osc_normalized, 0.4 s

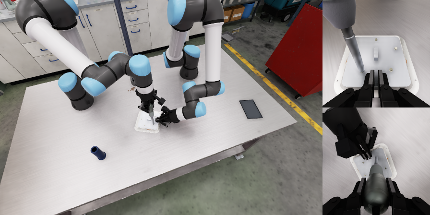R 420 -1 204, 0 3 -100, 64 -77 -2, 34. L 412 45 38, -39 -73 -57, -88 48 -1, 6. Camera 871 -69 829, -56 16 -81, 33 94 -4

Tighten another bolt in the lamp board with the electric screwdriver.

[-0.083, -0.006, 0.109, 0.000, 0.000, 0.000, 0.53, 0.000, 0.000, 0.000, 0.000, 0.000, 0.000, 0.81]
